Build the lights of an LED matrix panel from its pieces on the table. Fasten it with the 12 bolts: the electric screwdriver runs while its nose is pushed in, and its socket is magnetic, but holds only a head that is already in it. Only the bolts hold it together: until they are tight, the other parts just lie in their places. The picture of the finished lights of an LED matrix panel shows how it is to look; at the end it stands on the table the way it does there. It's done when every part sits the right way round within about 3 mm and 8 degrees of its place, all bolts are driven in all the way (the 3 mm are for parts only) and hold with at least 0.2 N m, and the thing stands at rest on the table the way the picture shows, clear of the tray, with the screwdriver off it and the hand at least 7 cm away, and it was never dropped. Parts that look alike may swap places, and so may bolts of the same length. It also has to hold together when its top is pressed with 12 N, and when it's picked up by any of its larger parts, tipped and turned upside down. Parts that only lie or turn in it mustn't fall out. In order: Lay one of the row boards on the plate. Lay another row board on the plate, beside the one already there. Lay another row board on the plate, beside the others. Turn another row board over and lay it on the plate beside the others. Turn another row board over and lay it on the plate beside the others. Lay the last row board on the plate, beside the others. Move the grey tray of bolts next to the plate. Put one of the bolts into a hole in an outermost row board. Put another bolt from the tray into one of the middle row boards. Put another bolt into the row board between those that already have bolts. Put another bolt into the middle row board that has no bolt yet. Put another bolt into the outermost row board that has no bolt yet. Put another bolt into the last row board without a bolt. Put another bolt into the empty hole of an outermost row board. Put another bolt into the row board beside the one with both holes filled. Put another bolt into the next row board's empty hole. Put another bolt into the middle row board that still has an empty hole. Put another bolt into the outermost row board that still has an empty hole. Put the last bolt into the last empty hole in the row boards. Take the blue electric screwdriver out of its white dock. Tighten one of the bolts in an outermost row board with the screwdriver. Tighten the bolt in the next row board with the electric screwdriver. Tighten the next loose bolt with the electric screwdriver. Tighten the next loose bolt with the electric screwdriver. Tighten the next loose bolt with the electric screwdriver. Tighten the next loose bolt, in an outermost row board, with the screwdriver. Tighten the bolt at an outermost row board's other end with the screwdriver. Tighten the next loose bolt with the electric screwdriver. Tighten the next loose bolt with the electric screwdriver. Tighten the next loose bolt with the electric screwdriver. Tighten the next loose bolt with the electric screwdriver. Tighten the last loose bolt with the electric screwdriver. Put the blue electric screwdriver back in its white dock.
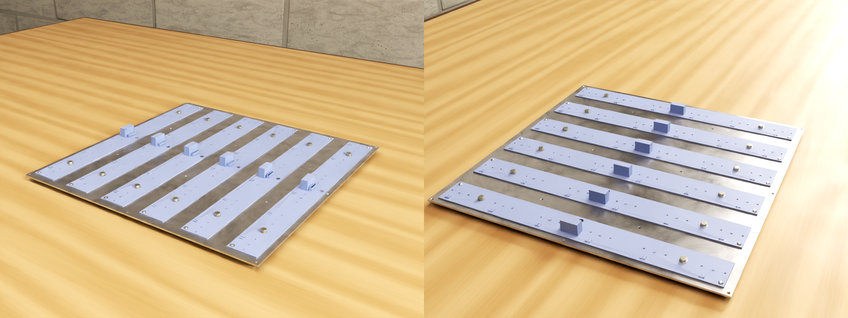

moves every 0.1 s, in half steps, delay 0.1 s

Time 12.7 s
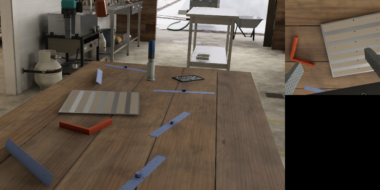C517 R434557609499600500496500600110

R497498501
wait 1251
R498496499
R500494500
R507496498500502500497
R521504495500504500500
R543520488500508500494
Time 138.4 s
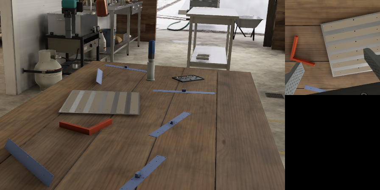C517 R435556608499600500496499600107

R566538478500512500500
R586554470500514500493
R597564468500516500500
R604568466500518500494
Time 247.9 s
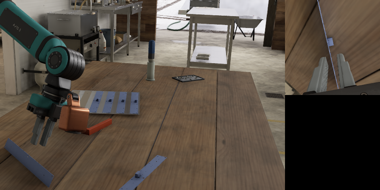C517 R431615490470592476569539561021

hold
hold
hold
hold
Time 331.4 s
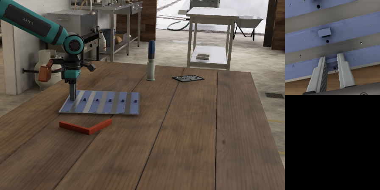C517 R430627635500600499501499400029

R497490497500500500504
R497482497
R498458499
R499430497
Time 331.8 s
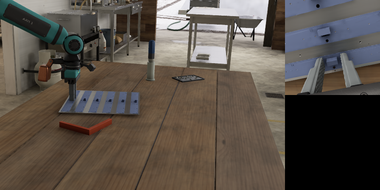C517 R430626635500600499501499400030

R501402498
R501392498
R500410500
R498438499
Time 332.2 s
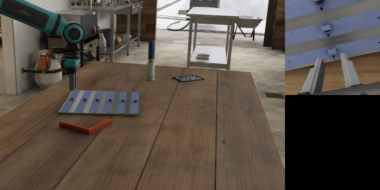C517 R430613635500600499501499400030

R498466499
hold
R498494499
hold
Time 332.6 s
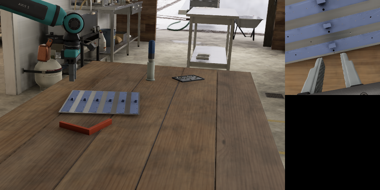C517 R431606635500600499501499400030

hold
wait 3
B500501500
B501505500
B503511500
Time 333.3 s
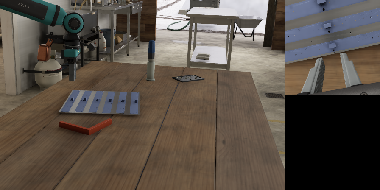C517 R430606635500600499501499400030

B504518500
B506524500
B507529500
B508535500
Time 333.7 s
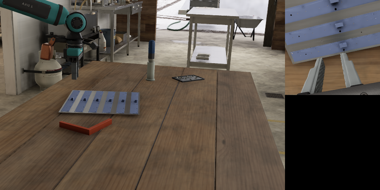C517 R432606644500600499501499400030

B509540500
B511545500
B512549500
B513554499
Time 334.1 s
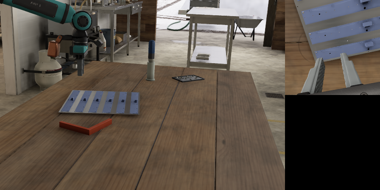C517 R436606661500600499501499400030

B514558499
B515562500
B515565500
B516567500
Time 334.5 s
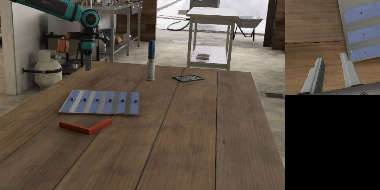C517 R441606687500600499501499400030

B517569500
B517571500
B517573500
B517574500
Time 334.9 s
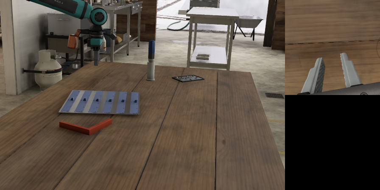C517 R447606716500600499500499400030

B518573500
B518573500
B517572500
B516571499
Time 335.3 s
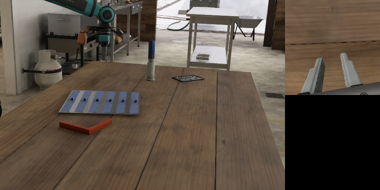C517 R453606748500600499500499400030

B516569499
B516566500
B516563500
B515560500
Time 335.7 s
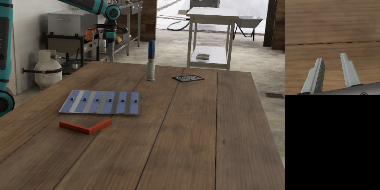C517 R459606777500600499500499400030

B513557500
B512553500
B512548500
B511543500
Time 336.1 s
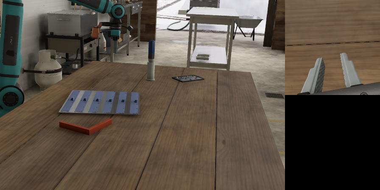C517 R463606801500600499500499400030

B509538500
B507533500
B506527500
B505522500
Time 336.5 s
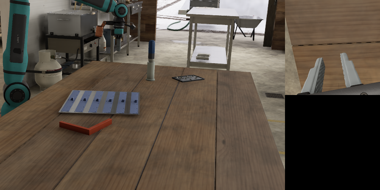C517 R466606817500600499500499400030

B504516500
B503509500
hold
hold
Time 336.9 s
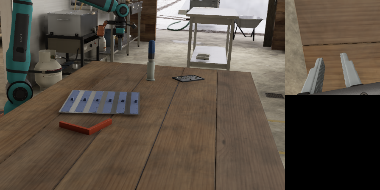C517 R468606823500600499500499400030

hold
hold
hold
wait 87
R498488499
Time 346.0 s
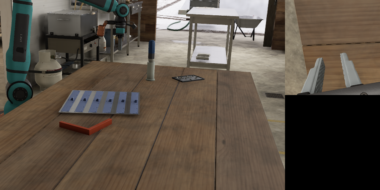C517 R468606822500600499500499400030

R498478499
R499460497
R501448496500504500503
R511456489500510500500
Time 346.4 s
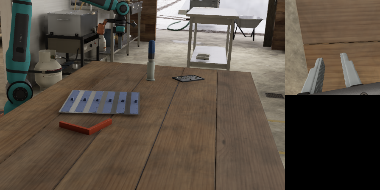C517 R468602822500600499500499400030

R524474481500520500504
R537494469500530500500
R549504461500538500504
R555510454500544500500
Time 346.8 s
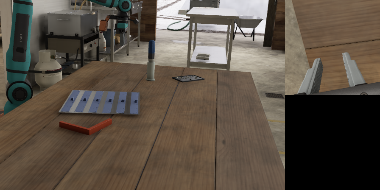C517 R472598819500600499489499401041

R559510450500546500504
R561512452501548498500
R560512454501548498505
R559512456501548498500
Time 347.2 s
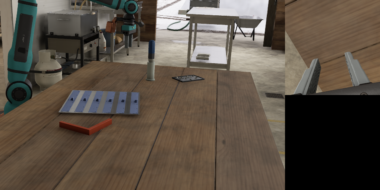C517 R481600813499600499467499406045

R560512454500548500504
R557512455498548499500
R557512455498548499504
R559510456498548499500
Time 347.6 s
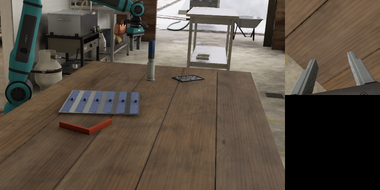C517 R492603805499600499440499420058

R562510453501548498504
R563510451501548498500
R562512453501548498504
R562514455500546500500
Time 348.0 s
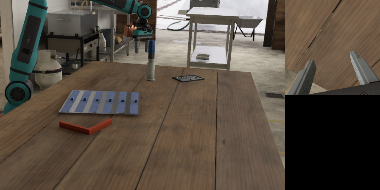C517 R502605797499600500420499440066

R561514457500546500505
R561514457500548500500
R560512454498548499504
R560512454499548497500
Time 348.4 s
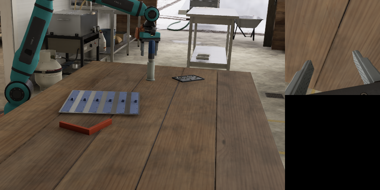C517 R512607790499600500407499463075

R560512454499548497504
R559512451501548498500
R559510451500548500504
R559512450500548500500
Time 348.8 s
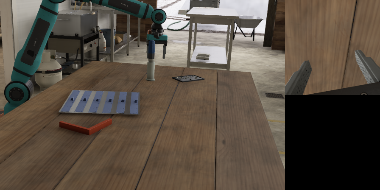C517 R521609784499600500401499486079

R561512450498546499504
R560514454499546497500
R558512453499546497504
R557512457501548498500
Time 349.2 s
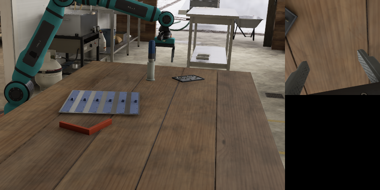C517 R531612776498600500401499513087

R557514457500548500505
R558512458500548500500
R559508456498548499504
R559508456498548499500
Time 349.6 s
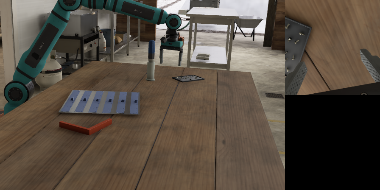C517 R542614768498600500409498542100

R557510455498548499504
R559512451501548498500
R559512450501546498504
R561512450501546498500
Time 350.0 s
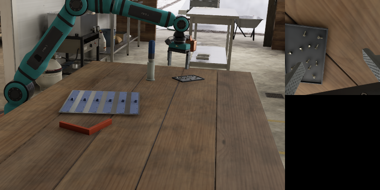C517 R550616762498600500422499563104

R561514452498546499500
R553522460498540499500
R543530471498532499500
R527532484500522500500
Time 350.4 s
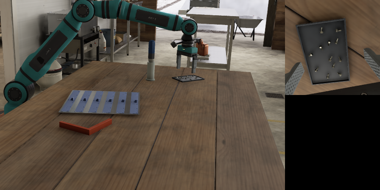C517 R561619754499600500441499580108

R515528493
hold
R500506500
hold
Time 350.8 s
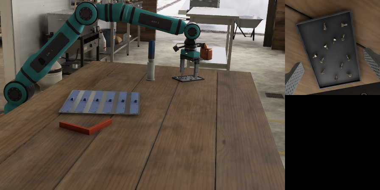C517 R564624752498600500449499586108

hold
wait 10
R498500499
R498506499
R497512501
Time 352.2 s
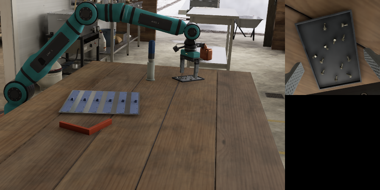C517 R564624752499600500449499586108

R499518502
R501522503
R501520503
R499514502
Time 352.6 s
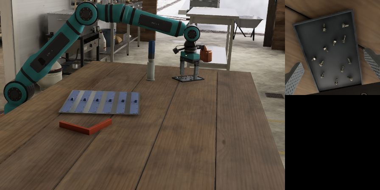C517 R564627752499600500449499586108

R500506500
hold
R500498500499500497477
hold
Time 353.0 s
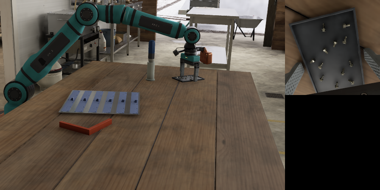C517 R565629752499600500449499586108

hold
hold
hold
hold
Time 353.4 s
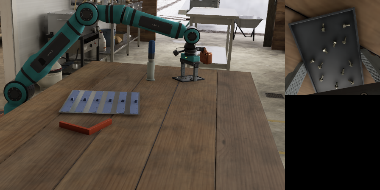C517 R565629752499600500449499586096

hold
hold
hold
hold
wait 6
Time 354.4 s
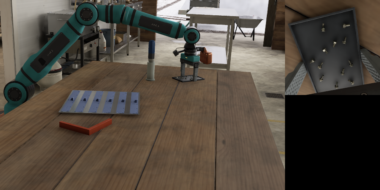C517 R565630752499600500448499586096

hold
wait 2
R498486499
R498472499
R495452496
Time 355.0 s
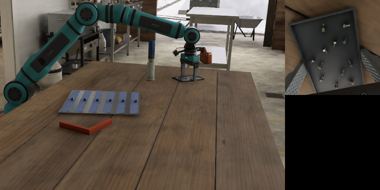C517 R565630752499600500449499586096

R490434492500500500500
R477438470
R461458443
R444476411
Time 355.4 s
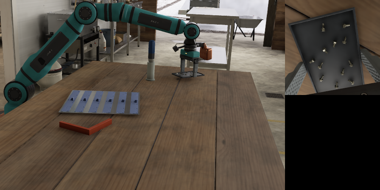C517 R564624751499600500449500586096

R430486389
R421490379
R413492378
R410494386
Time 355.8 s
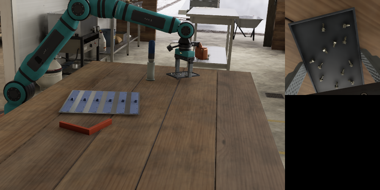C517 R554621734499600500449499586096

R407496395
R404494402
R403496411
R400494420
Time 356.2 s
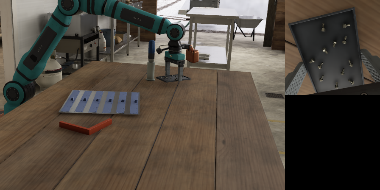C517 R540622716500600500449499586096

R395494431
R391492442
R388490450
R390490463
